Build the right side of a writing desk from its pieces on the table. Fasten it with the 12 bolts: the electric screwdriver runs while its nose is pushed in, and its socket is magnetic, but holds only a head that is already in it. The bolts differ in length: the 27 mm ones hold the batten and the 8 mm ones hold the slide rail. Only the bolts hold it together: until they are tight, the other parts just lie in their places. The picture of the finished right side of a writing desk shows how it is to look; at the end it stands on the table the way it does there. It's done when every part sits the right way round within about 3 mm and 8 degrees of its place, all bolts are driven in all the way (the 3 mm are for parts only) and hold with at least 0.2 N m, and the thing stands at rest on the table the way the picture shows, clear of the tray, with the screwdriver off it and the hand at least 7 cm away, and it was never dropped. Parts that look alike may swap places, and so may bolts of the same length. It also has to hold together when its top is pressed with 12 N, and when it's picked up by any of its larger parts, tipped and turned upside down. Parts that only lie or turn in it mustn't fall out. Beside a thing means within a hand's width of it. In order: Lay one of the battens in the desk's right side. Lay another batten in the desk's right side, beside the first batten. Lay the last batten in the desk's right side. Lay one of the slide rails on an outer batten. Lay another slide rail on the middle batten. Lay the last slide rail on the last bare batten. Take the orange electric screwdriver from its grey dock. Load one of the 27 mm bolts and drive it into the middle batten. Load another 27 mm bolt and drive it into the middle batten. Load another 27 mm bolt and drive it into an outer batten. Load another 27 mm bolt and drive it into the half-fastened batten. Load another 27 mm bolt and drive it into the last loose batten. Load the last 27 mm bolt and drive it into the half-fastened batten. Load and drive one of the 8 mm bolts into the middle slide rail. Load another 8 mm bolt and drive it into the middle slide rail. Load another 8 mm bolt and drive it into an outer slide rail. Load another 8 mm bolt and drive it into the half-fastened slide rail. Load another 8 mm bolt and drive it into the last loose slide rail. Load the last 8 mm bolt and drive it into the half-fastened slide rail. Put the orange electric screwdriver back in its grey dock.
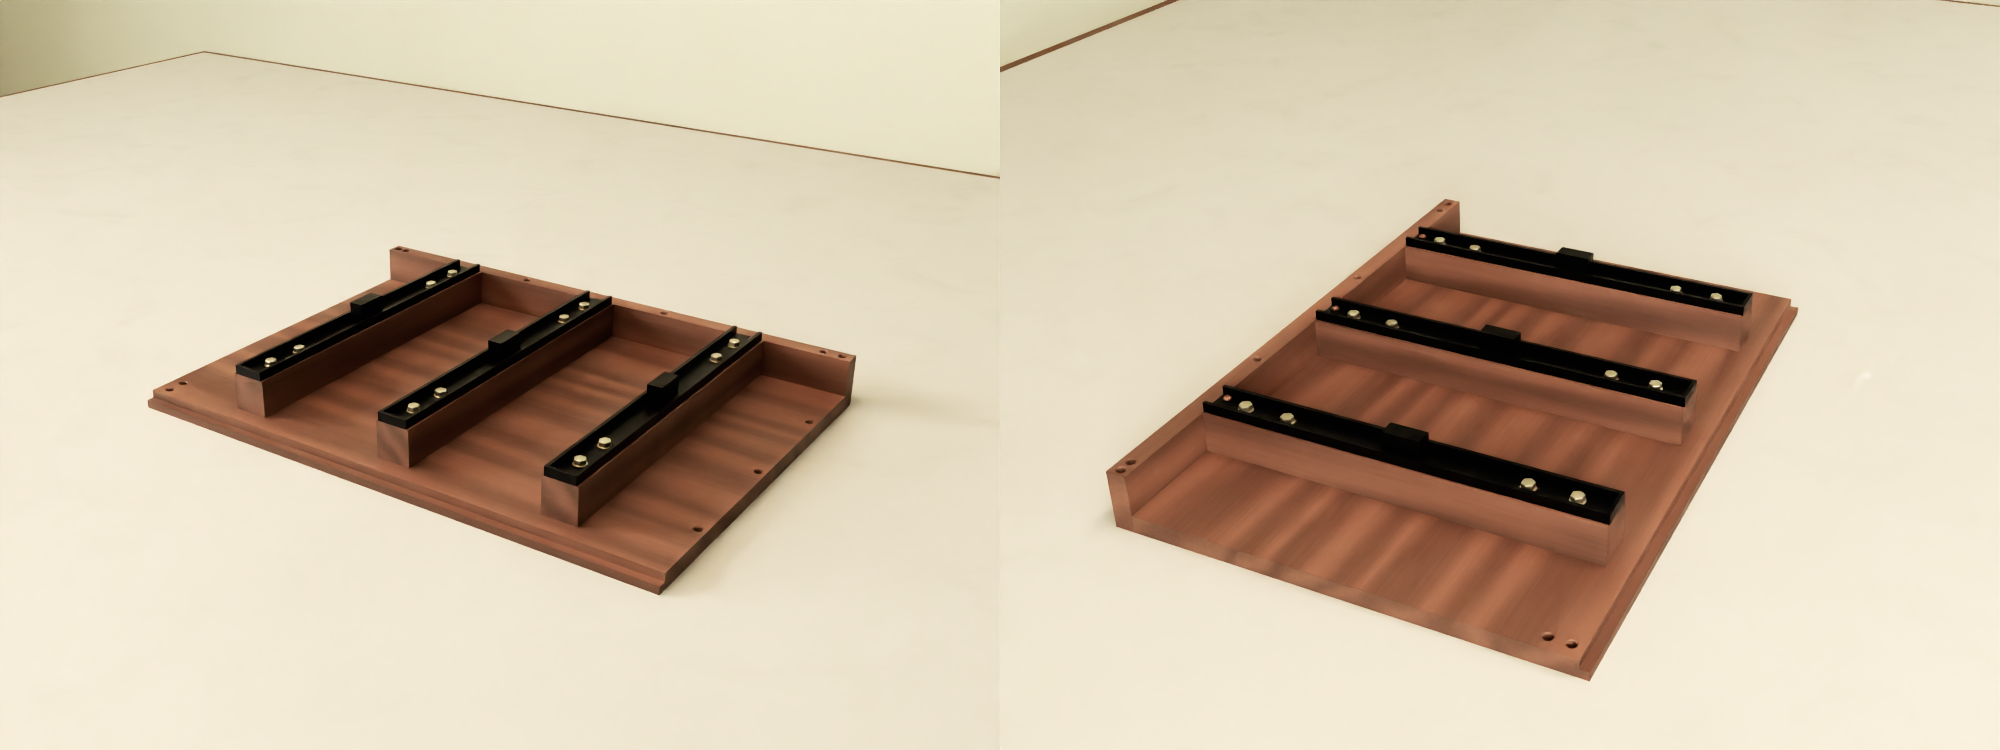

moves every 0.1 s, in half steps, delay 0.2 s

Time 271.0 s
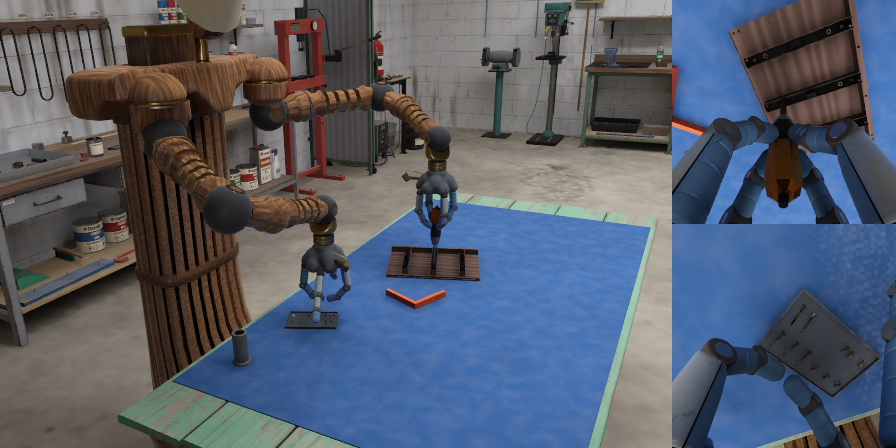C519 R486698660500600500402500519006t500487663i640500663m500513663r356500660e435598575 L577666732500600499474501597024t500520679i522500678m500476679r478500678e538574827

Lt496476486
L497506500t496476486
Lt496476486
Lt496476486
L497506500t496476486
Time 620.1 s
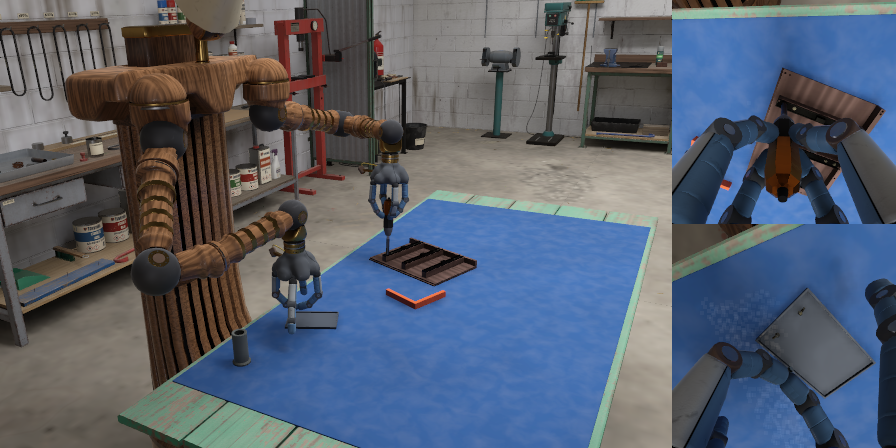C519 R466697645500600499600500490000t500492663i618500676m500508663r382500676e392634573 L540666760496599490475508596024t500521679i522500678m501477679r479500678e502605862

L496478498t502473483m499539472
L497470503t502473483i472500483r529499482
L496470501t502473483
L497482500t502473483
L497492500t502473483
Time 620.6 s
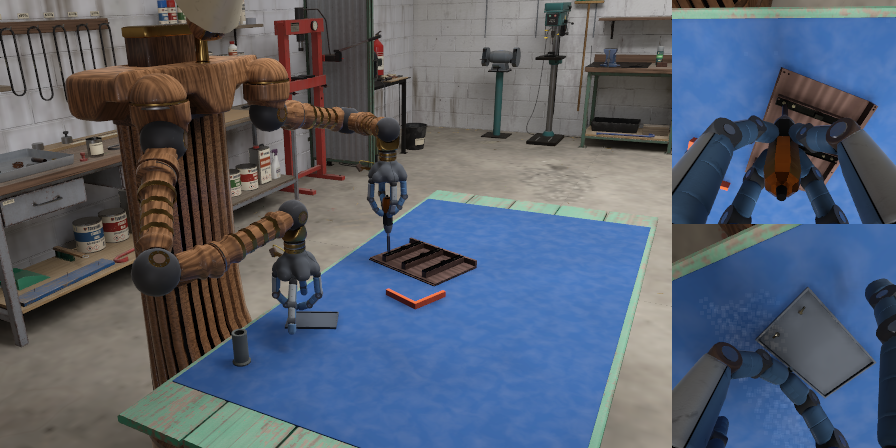C519 R467697645500600499600500491000t500492663i618500676m500508663r382500676e392634573 L539662759499600496475503597025t500521679i522500679m501477679r479500678e507601860

Lt502473483
Lt502473483
Lt502473483
Lt502473483r529500482
Lt502473483
Lt502473483
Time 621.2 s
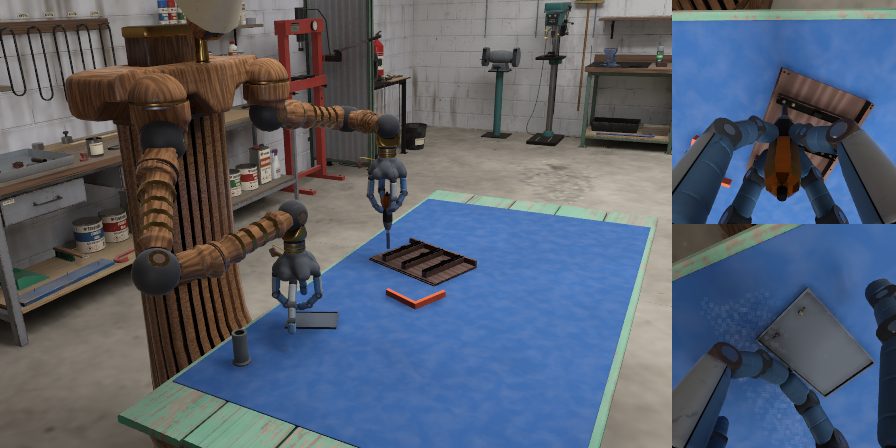C519 R467697645500600499600500490000t500492663i618500676m500508663r382500676e392634573 L539660759499600496475503597025t500521679i522500678m500477679r479500678e508600860

Lt502473483
Lt502473483
Lt502473483
Lt502473483
Lt502472483
Lt502472483
Lt502472483
Lt502472483
Lt502472483r529499482
Lt502472483
Lt502472483
Lt502472483
Lt502472483
Lt502472483
Lt502472483
Lt502472482
Lt502472482i471501482
Lt502472482
Lt502472482
Lt502472482
Lt502472482
Lt502472482
Lt502472482
Lt502472482
Lt502472482
Lt503472482
Lt503472482
Lt503472482m499539473
Lt503472482
Lt503472482
Lt503472482
Lt503472482
Lt503472482
Lt503472482
Lt503472482
Lt503472482
Lt503472482
Lt503472482
Lt503472482
Lt503472482
Lt503472482
Lt503472482
Lt503472482
Lt503472482
Lt503472482
Lt503472482r528500482
Lt503472482
Lt503472482
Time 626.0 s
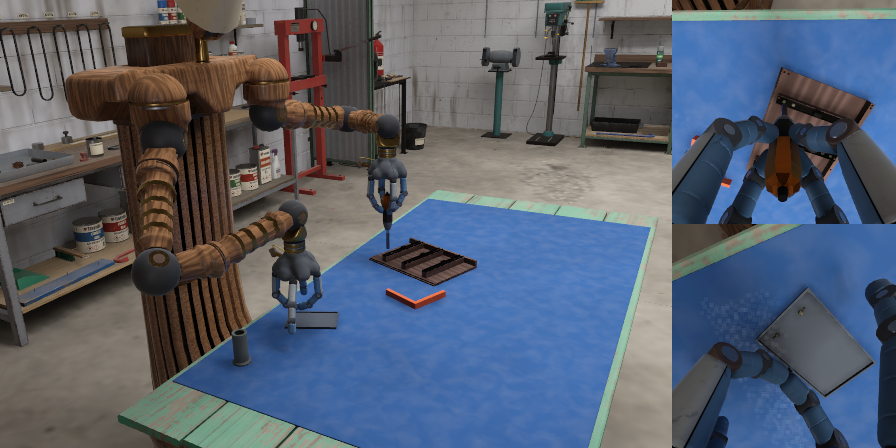C519 R467697645500600499600500491000t500492663i618500676m500508663r382500676e392634573 L539660759499600496475503597024t500521680i522500678m500477679r479500678e508600860

Lt503472482
Lt503472482m499538473r528499483
Lt503472482
Lt503472482
Lt503472482
Lt503472482
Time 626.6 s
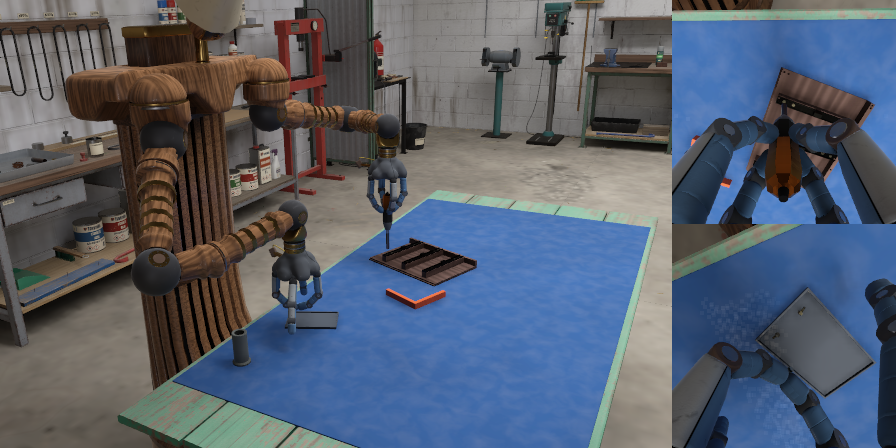C519 R467697645500600499600500491000t500492663i618500676m500508663r382500676e392634573 L539660759499600496475503597025t500521680i521500678m499477679r479500678e508600860

Lt503472482
Lt502472482
Lt502472482m500538473
Lt502472482
Lt502472482
Lt502472482
Lt502472482
Lt502472482
Lt502472482i471502482
Lt502472482m500538474
Lt502472482
Lt502472482
Lt502472482
Lt502472482
Lt502472482
Lt502472482
Lt502472482
Lt502472482
Lt502472482
Lt502471482
Lt502471482
Lt502471482
Lt502472482
Lt502471481r528498482
Lt502471481
Lt502471482
Lt502472482
Lt502472482
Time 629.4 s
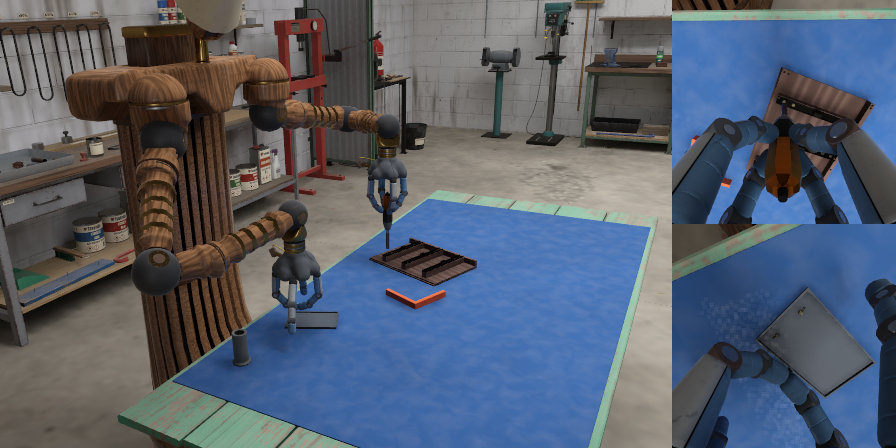C519 R467697645500600499600500491000t500492663i618500676m500508663r382500676e392634573 L539660759499600496475503597024t500521679i522500678m500477679r479500678e508600860

Lt502472482
Lt502472482
Lt502472482r528499483
Lt502471482
Lt502471482
Lt502471481
Lt502471481
Lt502471481
Lt502471481
Lt502471481
Lt502471481
Lt502471481
Lt502471481
Lt502471481
Lt502471481
Lt502471481
Lt502471481
Lt502471481
R499488499 L499484499t502471481
R504474499 L499468496t502471481
R516460499507502499500e509486495 L495450483494512503500t502471481e517474492
R530448500517506495500 L492438464487526507500t502471481
R545456505529512490500 L490448436480542511500t502471481
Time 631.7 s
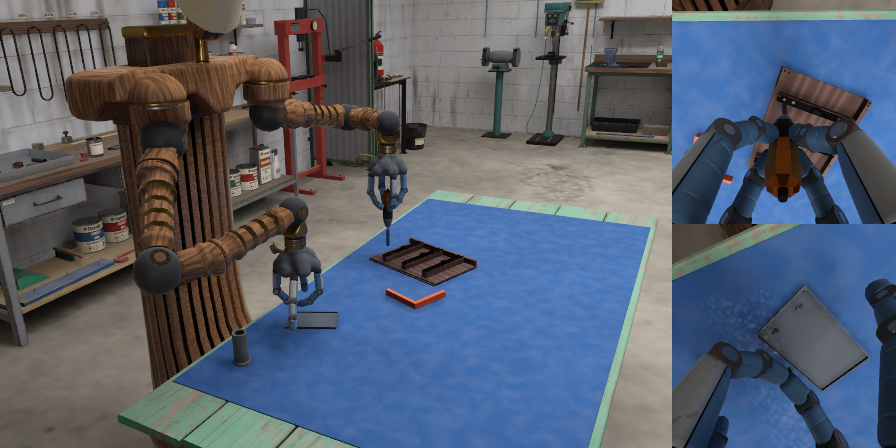C519 R467694645500600499600500490000t500492663i618500676m500508663r382500676e393633573 L540657759499600496475503597024t500521679i522500678m500477679r479500678e508598860

R556472511540516487500 L490470409473556514500t502471481
R560482510546516488500 L490484398467562514500t502471481
R559488505549516488500 L490490401461562511500t502471481
R555492506549516488500 L488488402457562507500t502471481e529562443
R553492508547516489500 L487486400455560504500t502471481
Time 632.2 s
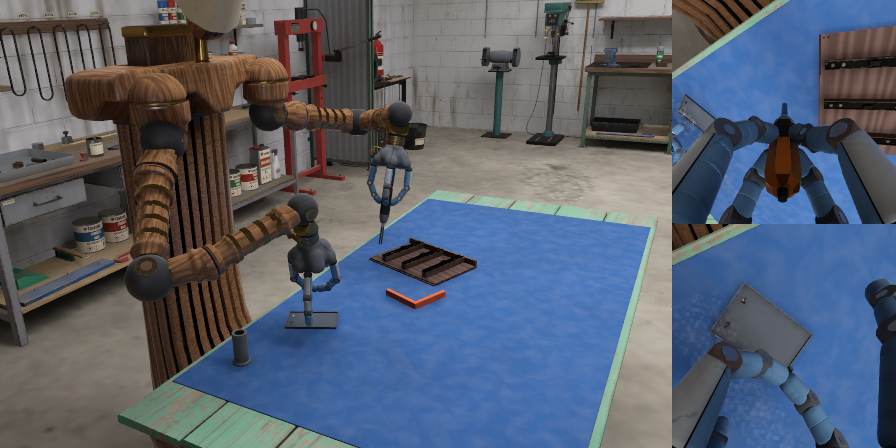C519 R483684648511594532597497477000t500492663i618500676m500508663r382500676e387639576 L537647736480595477522528594024t500521679i522500678m500477679r479500678e518602850

R545494507536514492500 L489488399452556501500t502471481
R530496505524508494500 L489492399450552499500t502471482e520570430
R515498505513504496500 L489492399449550495500t502471482
L486492402447546492500t502471481
R499498501501502499500 L475502411452536492500t502471481i471501482e497568438
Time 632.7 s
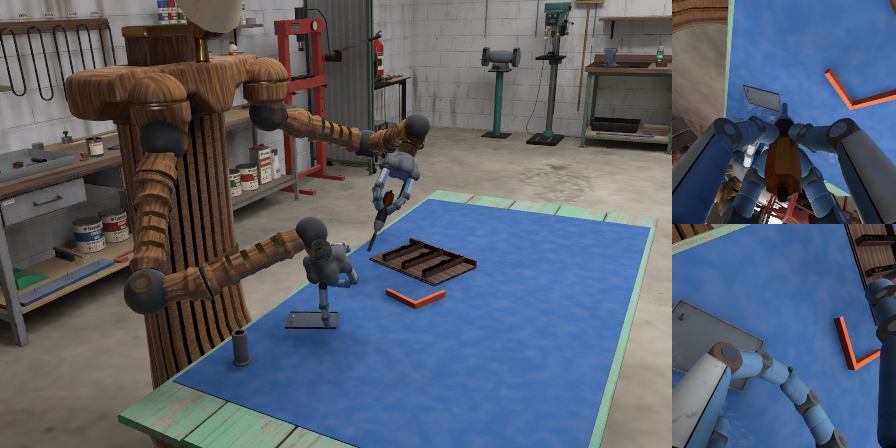C519 R495682651521577560594500466000t500492663i618500676m500508663r382500676e381651585 L533644707459579454563561549024t500521679i521500678m500477679r479500678e525620832

L465518424462526494500t502471482
L457526436475516496500t502471482
L455530449487508498500t502471481r528500483e489538467
L460526466493502498500t502471481m499537475
R497500500 L470518479t502471481
